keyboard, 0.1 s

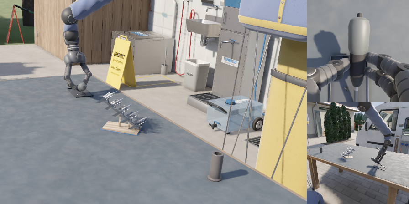R -334 597 1925, 22 94 -27, -90 9 -44, 25, tips 0 -24 176, 15 22 178, -15 23 178. Base. Camera 657, 3 32 95, 100 -8 0

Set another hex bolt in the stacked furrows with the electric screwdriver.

> d1 r2 s2 x15
